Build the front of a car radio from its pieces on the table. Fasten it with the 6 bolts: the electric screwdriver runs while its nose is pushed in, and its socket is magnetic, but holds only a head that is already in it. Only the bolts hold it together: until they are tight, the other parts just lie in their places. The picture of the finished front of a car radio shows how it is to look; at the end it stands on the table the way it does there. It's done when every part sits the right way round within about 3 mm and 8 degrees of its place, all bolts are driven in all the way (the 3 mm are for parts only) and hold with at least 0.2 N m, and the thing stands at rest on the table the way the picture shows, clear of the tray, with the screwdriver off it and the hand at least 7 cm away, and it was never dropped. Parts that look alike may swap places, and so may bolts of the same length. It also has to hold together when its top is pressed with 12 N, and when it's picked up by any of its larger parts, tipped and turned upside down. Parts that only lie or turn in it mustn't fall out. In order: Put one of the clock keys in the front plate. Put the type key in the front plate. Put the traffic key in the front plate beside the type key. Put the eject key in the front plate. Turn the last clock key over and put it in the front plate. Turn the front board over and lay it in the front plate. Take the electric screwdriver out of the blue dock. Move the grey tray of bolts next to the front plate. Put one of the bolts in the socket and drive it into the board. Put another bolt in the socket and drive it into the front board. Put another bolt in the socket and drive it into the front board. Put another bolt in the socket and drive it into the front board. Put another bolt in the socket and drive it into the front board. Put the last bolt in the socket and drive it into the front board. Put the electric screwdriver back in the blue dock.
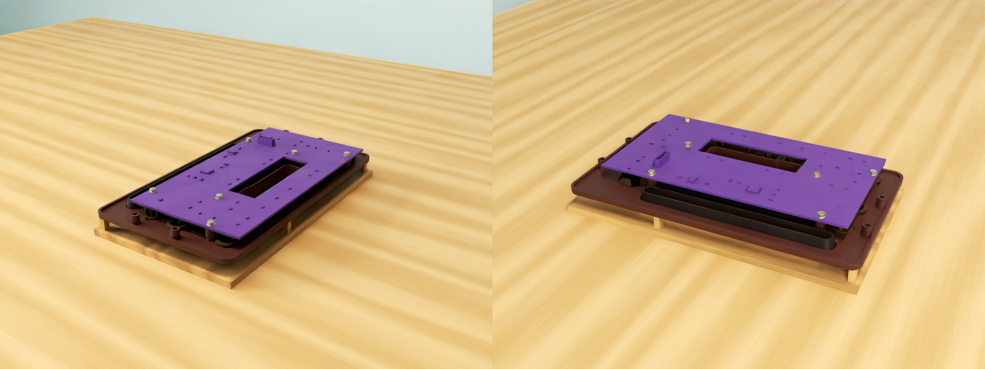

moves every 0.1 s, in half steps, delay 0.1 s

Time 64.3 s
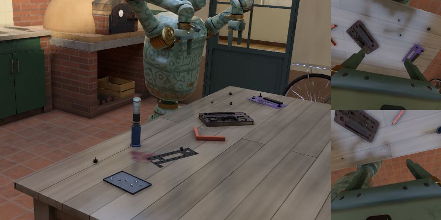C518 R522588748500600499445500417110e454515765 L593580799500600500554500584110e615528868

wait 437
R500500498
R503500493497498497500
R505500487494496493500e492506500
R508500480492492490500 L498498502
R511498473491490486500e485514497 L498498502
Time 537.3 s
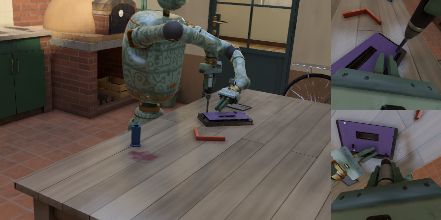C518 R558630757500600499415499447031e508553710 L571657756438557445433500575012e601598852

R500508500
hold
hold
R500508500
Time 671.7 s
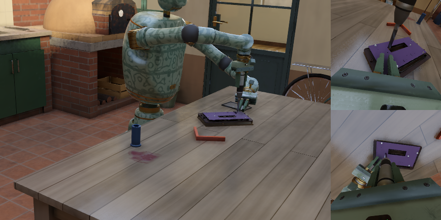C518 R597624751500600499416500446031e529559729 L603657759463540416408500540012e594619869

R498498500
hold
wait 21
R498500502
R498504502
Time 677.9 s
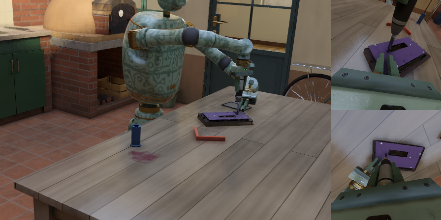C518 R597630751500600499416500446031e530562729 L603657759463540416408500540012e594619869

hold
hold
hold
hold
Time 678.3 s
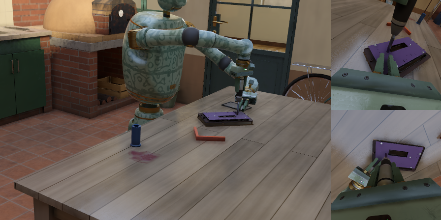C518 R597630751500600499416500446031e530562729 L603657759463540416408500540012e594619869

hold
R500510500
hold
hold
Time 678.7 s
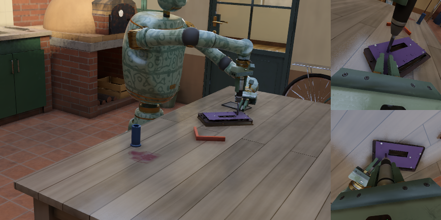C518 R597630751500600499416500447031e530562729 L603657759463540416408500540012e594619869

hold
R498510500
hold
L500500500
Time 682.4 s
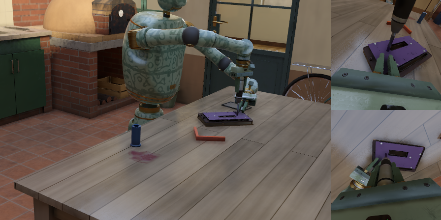C518 R597630751500600499416500446031e530561729 L602659759463540416408500540012e594620869

R498490500 L498504500
R500484500
R500478502
R498474502 L501502504
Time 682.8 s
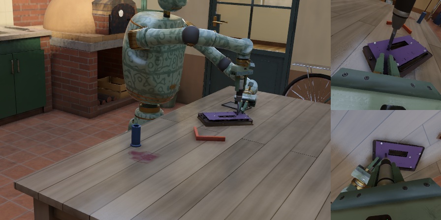C518 R597628751500600499416500446031e529560729 L602660759463540416408500540012e593620869

R500466500 L501500504
R500464500 L504492507
R498474502 L505484513
R498484502 L509472521
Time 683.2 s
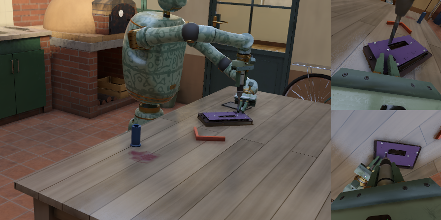C518 R597622751500600499416500446031e529556730 L602659759463540416408500540012e594620870

L512462528
L517454539
L521448549
L525446558500500500500
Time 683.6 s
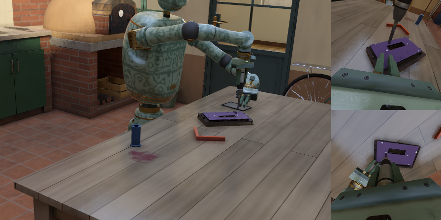C518 R597620751500600499416500446031e529555730 L605652766464540416408500540012e597616877

L528444563500500500540
L528444563500500500540
L526444562500502500540
L520454553500502500540
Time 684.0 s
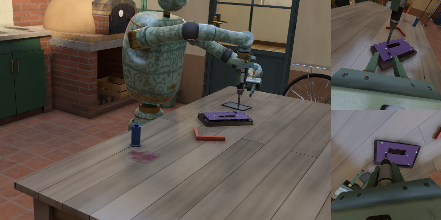C518 R597620751500600499416500446031e529555730 L612638781464541416408500539063e599607893

L512470538500500502540
L507482521500500502513
hold
hold
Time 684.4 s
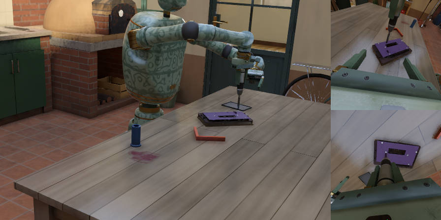C518 R597620751500600499416500446031e529555730 L615632788464541416408500539105e599604897

hold
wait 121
R498496500
R498486500
R498474500
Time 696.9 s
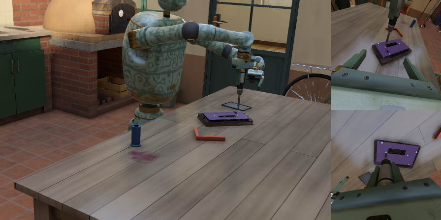C518 R597620751500600499416500446031e529555730 L615632788464541416408499539105e599604897

R497460497500504500500
R492448492500510500500
R480448484500524500500
R468458476500538500500
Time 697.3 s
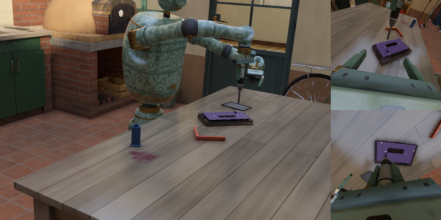C518 R596611750500600499412500452031e526549729 L615632788464541416408499539105e599604897

R456474469500550500500
R447488464500562500500
R442496461500566500500
R441498462500566500500
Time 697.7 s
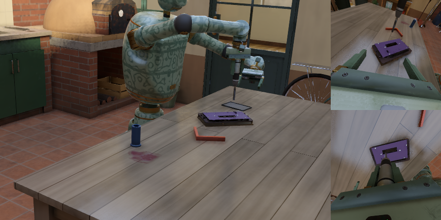C518 R586607742500600499400500492031e516546719 L615632788464541416408499540105e599604897

R442496461500566500500
R445494463500566500500
R445496463500566502500
R442498461500566502500
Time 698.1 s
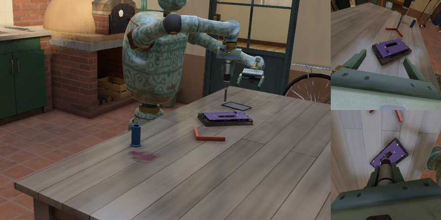C518 R574607734500600499409501542031e503546710 L615632788464541416408499540105e599604897

R442496461500566500500
R442496461500568500500
R444496461500566500500
R444498461500566502500
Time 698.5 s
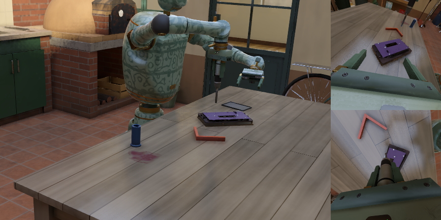C518 R561607724500600499442501581031e490547703 L615632788464541416408499540105e599604897

R444498461500566502500
R444496461500566500500
R444494461500566500500
R444494461500566500500
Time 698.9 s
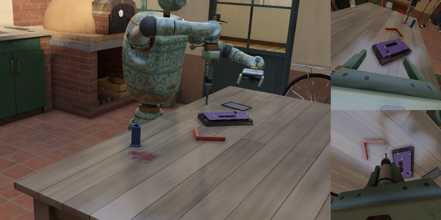C518 R551607716500600500483500599031e480549700 L615632788464541416408499540105e599604897

R444496461500566502500
R444496461498566502500
R443496463498566500500e442510498
R442496461500566500500
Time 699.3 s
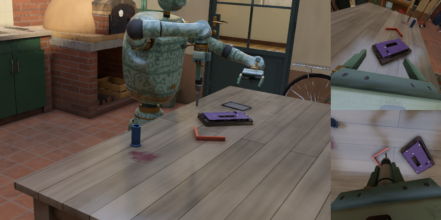C518 R539606707499600500534500594031e467553697 L615632788464541416408499540105e599604897

R444496461500566500500
R444498461500566502500 L500498502
R443498463500566502500
R445496463500566500500
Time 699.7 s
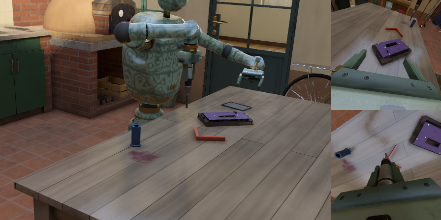C518 R527606698500600501576500565031e454557697 L615632788464541416408499540105e599605897

R445498463498566500500
R445498463498566502500
R444496461500566502500
R444494457500566500500
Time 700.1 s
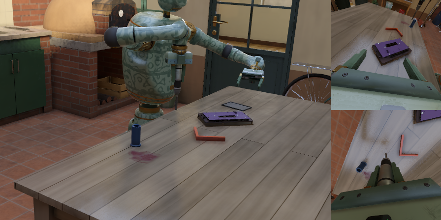C518 R513606688500600501599500513031e441564700 L615632788464541416408499540105e599605897

R444496457500568500500
R444496461500566502500
R446496460498566502500
R446496460498566500500
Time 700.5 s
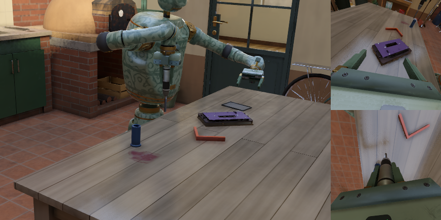C518 R500606679500600501592500462031e433569702 L615632788464541416408499540105e599605897

R444496461500566500500
R444498461500566500500
R444496459500566502500
R444492459500566502500
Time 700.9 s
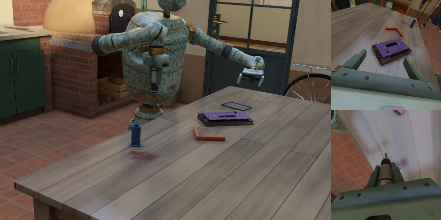C518 R488606670501600501561500421031e428574705 L615632788464541416408499540105e599605897

R446492460498564500500
R449496464498560500500
R459504470500550502500
R469510478500536502500
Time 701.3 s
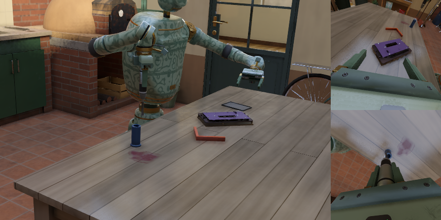C518 R476606661501600500518500402031e425575707 L615632788464541416408499540105e599605897

R483512487498520500500
R491510496498510500500
R496504501
R500500502
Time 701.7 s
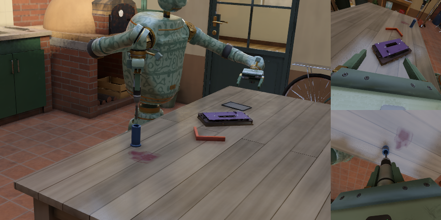C518 R473609659500600500503500400031e424577707 L615632788464541416408499539105e599605897

hold
hold
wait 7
R498500500
R498504502
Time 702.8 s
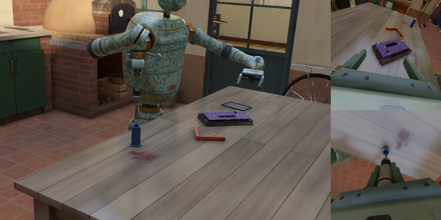C518 R473609659500600500503500400031e424577707 L615632788464541416408499539105e599605897

R498514502
R498526502
R498536502
R500544500
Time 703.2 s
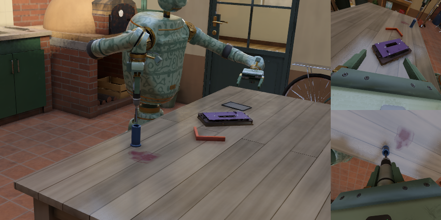C518 R473613659500600500503500400031e423577708 L615632788464541416408499539105e599605897

R500550500e495518505
R500552500 Le500494500
R500550498
R498544502
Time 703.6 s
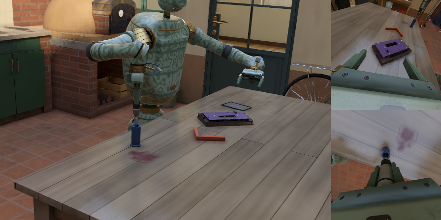C518 R473624659500600500504500400031e422580709 L615632788464541416408499539105e600604897

R499538504
R500528502
R500518502
R498510500
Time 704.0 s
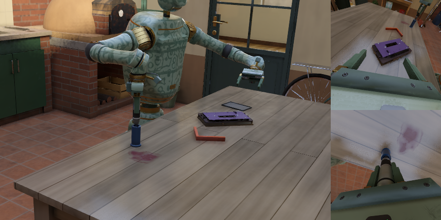C518 R473634659500600500503500400031e421581709 L615632788464541416408499539105e600604897

R498506500
R498504500
R500502500
R500502502
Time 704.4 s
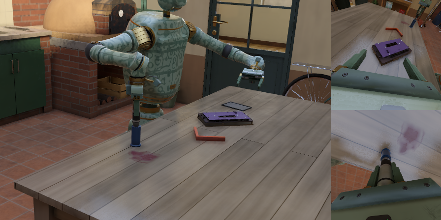C518 R473636659501600500504500400031e421581710 L615632788464541416408499539105e599604897

hold
hold
R498498500
hold
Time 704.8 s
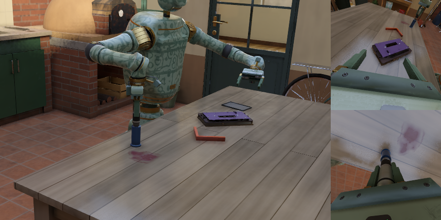C518 R473637659501600499504499400031e421581710 L615632788464541416408499539105e599604897

hold
hold
R498500502500500500521
hold
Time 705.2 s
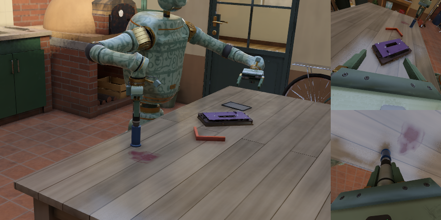C518 R473637659501600500504499400046e421581710 L615632788464541416408499539105e599604897

hold
hold
R500498500
R498492500
R498484500
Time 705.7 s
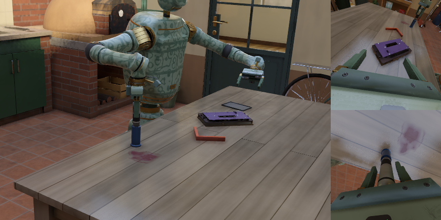C518 R473636659501600500504499400052e421581710 L615632788464541416408499540105e600604897

R500468500
R500452500
R500436500
R500426500
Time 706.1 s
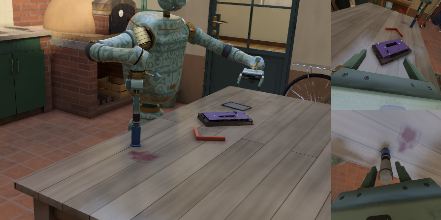C518 R473628659501600499504499400052e421580710 L615632788464541416408499540105e600604897

R500426500
R500436502
R500454502
R500474502
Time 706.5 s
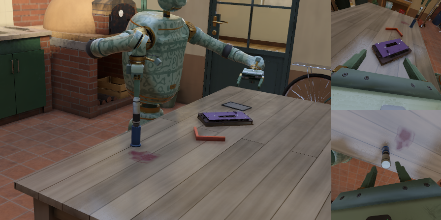C518 R473612659501600499503499400052e422576708 L615632788464541416408499539105e599604897

R500490500
hold
hold
hold
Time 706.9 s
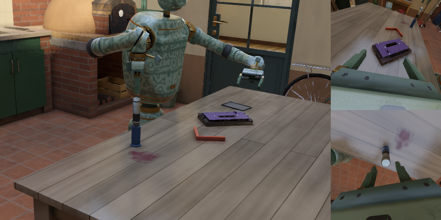C518 R473611659501600500503500400052e423576708 L615632788464541416408499540105e600604897

hold
hold
hold
hold
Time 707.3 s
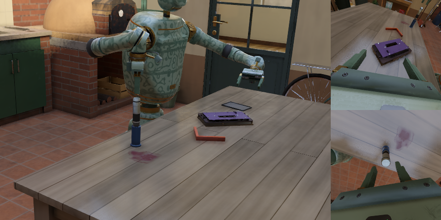C518 R473611659501600500503500400052e423576708 L615632788464541416408499539105e600604897

hold
hold
hold
hold
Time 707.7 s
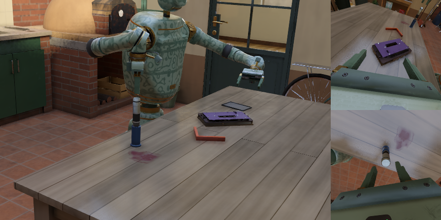C518 R473611659501600500503500400052e423576708 L615632788464541416408499539105e600604897

done
